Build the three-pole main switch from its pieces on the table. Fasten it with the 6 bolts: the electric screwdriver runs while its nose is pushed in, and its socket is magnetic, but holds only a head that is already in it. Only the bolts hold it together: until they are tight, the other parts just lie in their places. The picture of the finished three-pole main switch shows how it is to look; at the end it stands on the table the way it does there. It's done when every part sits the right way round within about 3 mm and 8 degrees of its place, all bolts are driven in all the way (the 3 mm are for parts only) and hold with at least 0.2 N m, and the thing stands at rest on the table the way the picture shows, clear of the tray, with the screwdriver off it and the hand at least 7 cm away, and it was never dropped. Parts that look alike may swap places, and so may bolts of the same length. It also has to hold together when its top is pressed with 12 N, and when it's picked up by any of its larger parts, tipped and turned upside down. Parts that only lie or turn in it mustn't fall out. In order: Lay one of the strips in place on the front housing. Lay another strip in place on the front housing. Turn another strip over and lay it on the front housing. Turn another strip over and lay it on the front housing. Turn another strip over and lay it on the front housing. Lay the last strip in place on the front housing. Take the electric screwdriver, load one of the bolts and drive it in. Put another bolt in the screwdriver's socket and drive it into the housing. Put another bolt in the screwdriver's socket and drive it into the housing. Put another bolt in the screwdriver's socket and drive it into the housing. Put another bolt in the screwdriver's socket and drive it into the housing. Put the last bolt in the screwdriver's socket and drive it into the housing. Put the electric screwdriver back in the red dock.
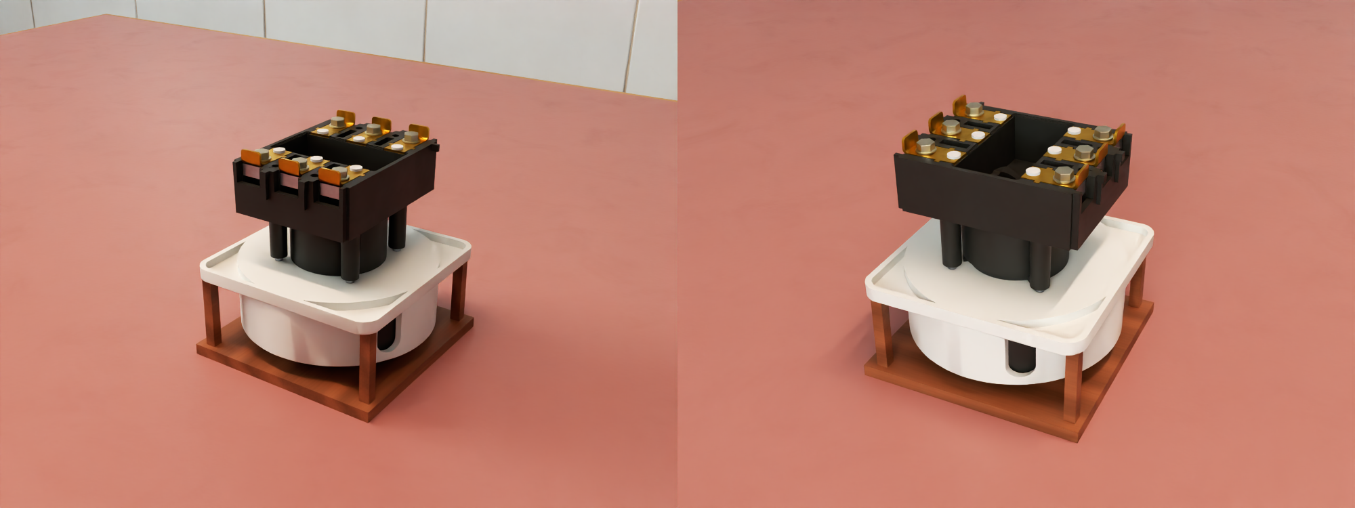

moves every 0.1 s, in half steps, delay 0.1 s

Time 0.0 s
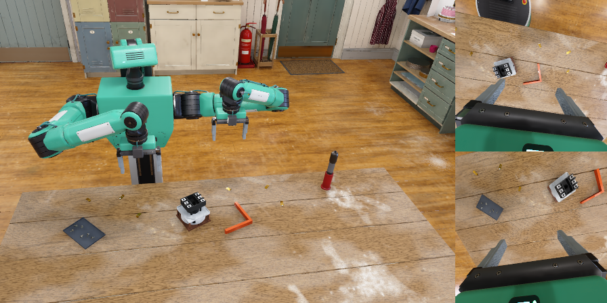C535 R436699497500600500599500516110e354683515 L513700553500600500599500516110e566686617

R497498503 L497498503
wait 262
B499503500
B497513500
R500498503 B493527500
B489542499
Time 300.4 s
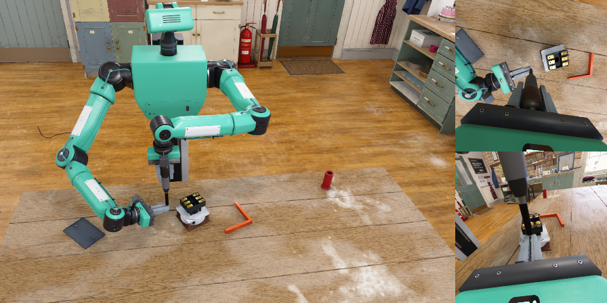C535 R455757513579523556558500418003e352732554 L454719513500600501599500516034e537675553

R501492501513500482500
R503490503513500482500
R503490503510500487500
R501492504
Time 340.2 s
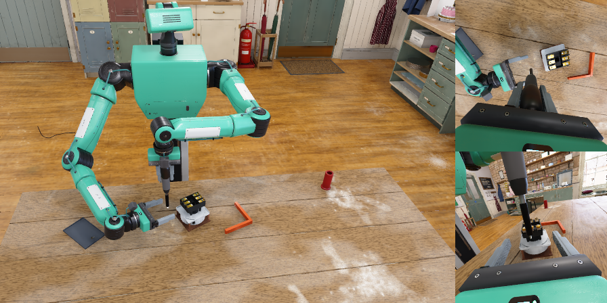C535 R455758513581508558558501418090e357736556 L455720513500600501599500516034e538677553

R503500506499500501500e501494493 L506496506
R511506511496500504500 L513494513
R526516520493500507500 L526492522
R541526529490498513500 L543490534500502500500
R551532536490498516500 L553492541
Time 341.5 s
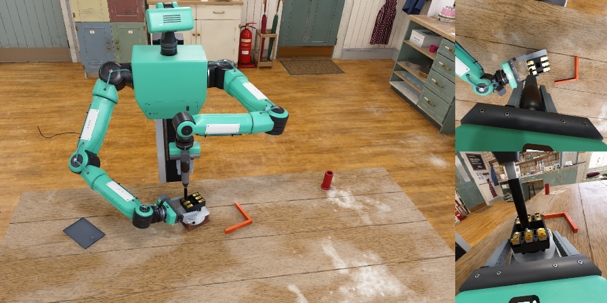C535 R477769529578526557559500419090e364739557 L472722525500600501599500515034e556680561

R506498508
hold
hold
R499498501500500500460
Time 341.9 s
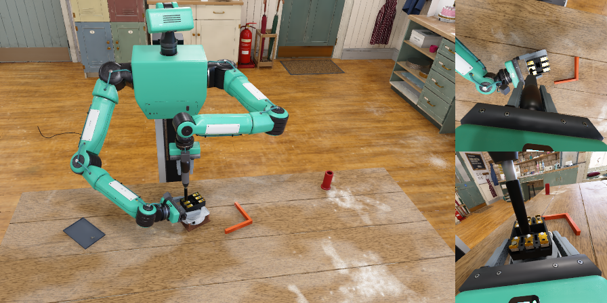C535 R479769530578526557559500419090e364740557 L472722525500600501599500515034e556680561

R499498501500500500460
R500498503500500500460
R500498503500500500460
R500498503500500500490
R500498503500500500490
R500498503500500500490
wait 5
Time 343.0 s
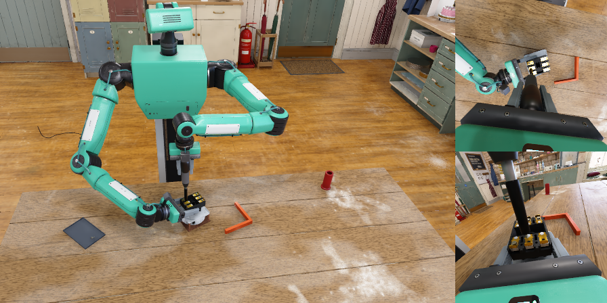C535 R479769530578525557559500419066e364740557 L472722525500600501599500515034e556680561

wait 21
L500498503
L500502503
L500504503
L500504503
L500502503
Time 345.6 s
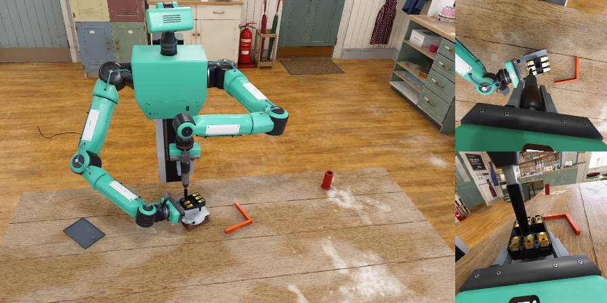C535 R479769530578525557559500419066e364740557 L472723525500600501599500515034e556680562

L500502503
L499502501
L499504501
hold
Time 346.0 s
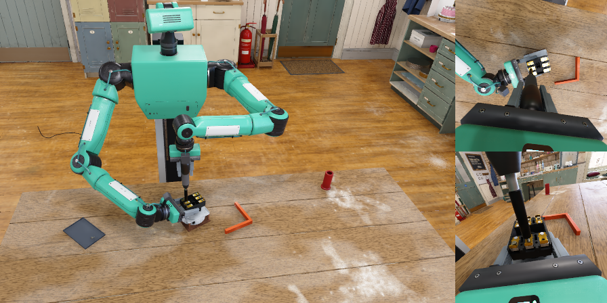C535 R479769530578525557559500419066e364740557 L472725525500600501599500515034e556681562

hold
hold
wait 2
L500498503
L500502503
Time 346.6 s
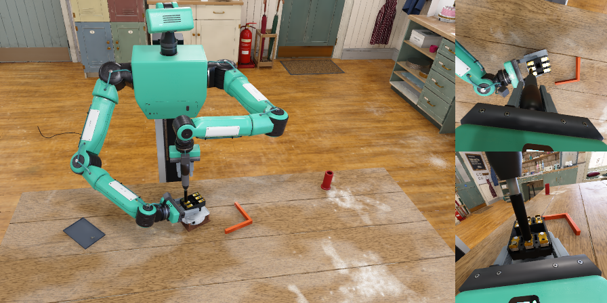C535 R479769530578525557559500419066e364740557 L472725525500600501599500515034e556681562

L500506503
L501508501
L500508503
L500508503
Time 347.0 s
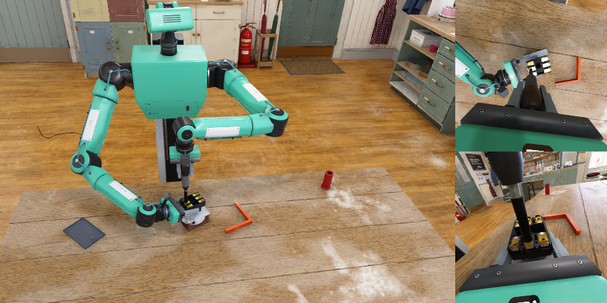C535 R479769530578525557559500419066e364740557 L472727525500600501599500515034e556682562

L500506503
hold
L501506501
hold
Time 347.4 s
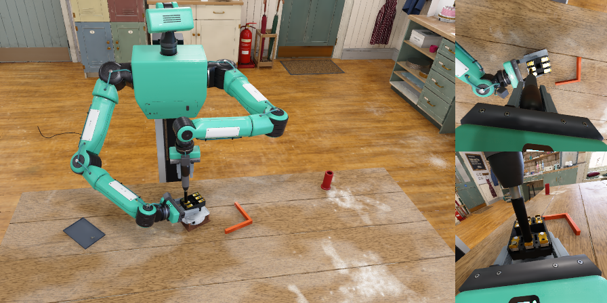C535 R479769530578525557559500419066e365740557 L472727525500600501599500515034e556682562

L500506503
L500506503499500499500
L500508503
hold
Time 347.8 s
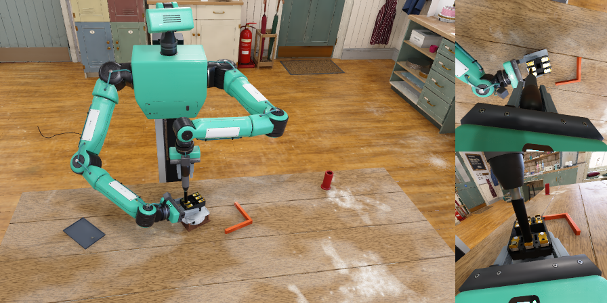C535 R479769530578525557559500419066e365740557 L472727525500600501599500515034e556682562

hold
hold
hold
L501508501
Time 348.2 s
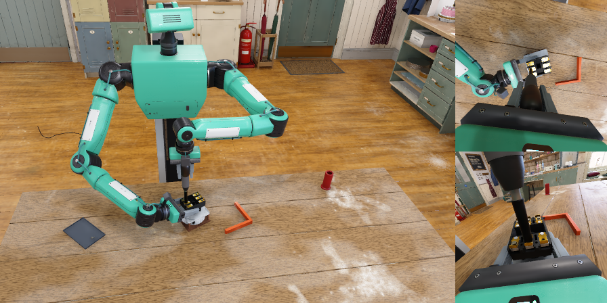C535 R479769530578525557559500419066e365740557 L472727525500600501599500515034e556682562

hold
hold
hold
hold
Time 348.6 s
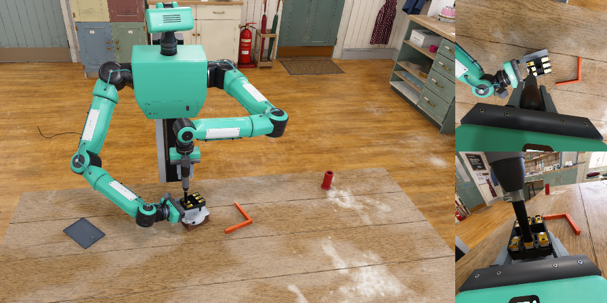C535 R479769530578525557559500419066e365740557 L472728525500600501599500515034e556682562

hold
L500508503
hold
hold
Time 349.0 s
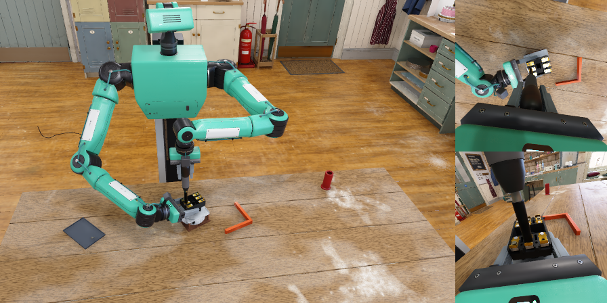C535 R479769530578525557559500419066e365740557 L472728525500600501599500515034e556683562

hold
L501506501
hold
L501508501
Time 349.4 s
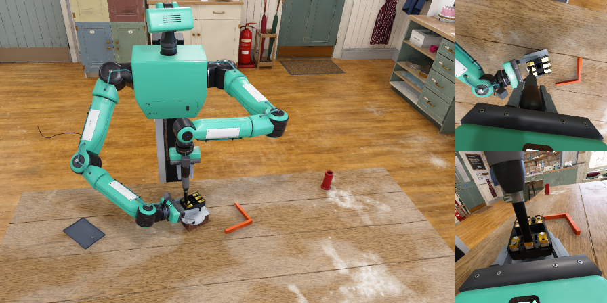C535 R479769530578525557558500419066e365740557 L472728525500600501599500516035e556683562

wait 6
L500508503
hold
hold
hold
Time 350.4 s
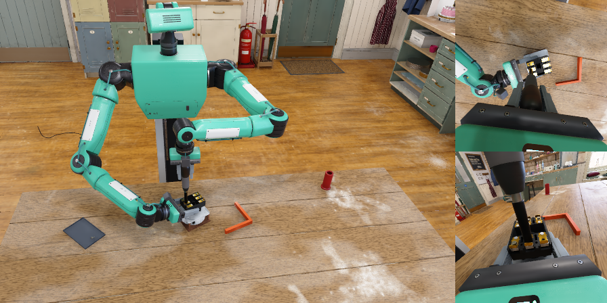C535 R479769530578525557558500419066e365740557 L472728525500600500599500515035e556683562

hold
hold
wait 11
L501504501
L501496501
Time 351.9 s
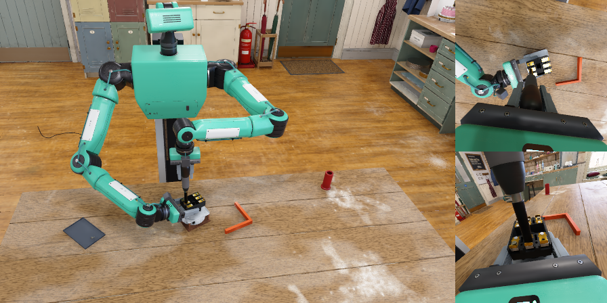C535 R479769530578525557558500419066e365740557 L472728525500600500599500515035e556683562

L501488501
L500484503
L500472503
L500456503
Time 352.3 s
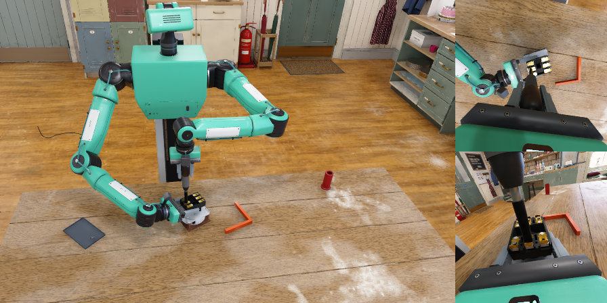C535 R479769530578526557559500419066e364740557 L472726525500600501599500515035e556682562

L501458504
L500466503
R500498503500500500524 L500476503
hold
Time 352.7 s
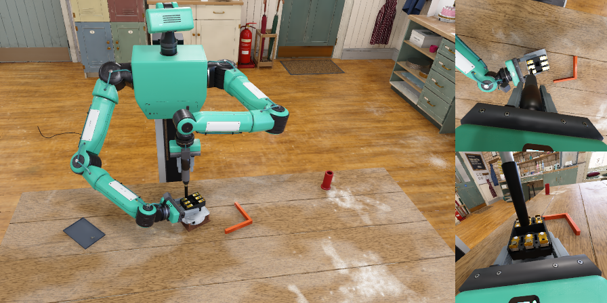C535 R479769530578525557559500419068e364740557 L472719525501600500599499515035e556678561

hold
hold
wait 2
R494496497
R483492489
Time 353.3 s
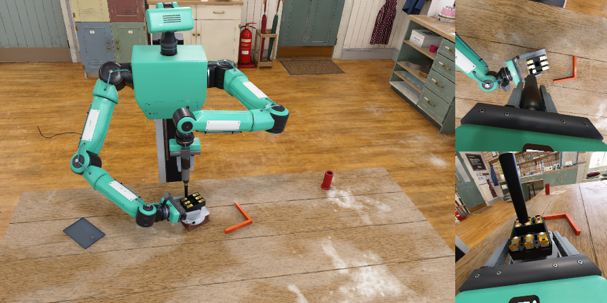C535 R479769530578525557559500419090e364740557 L472718525501600501599499515035e556677561

R467488479
R452482469
R445470465501500504500
R447458468504502510500
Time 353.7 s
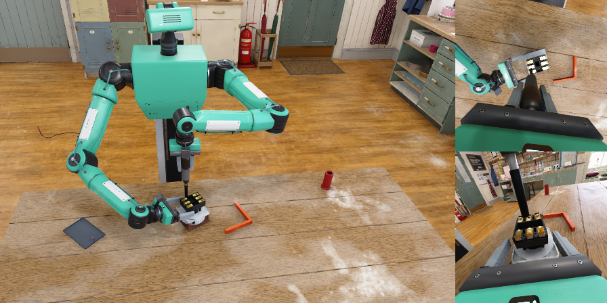C535 R472766525578526557558501419090e361738556 L472718525501600501599499515035e556677561

R448464473514508525460
R442486482526516545460
R435504486530522558460
R435514489533526561460
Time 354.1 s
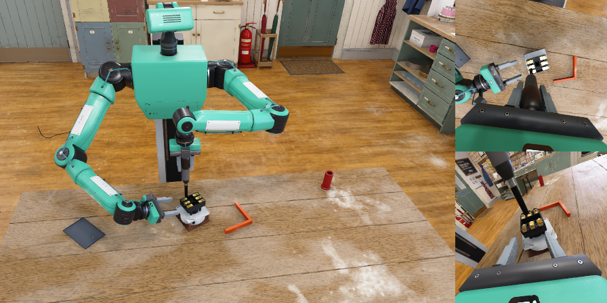C535 R460761519575537554549525416051e352730553 L472718525501600501599499515035e556677561

R436518488533532561467
R436518488530534561500 L501496501
R435518486529538559500e462446487
R436518485526540556500
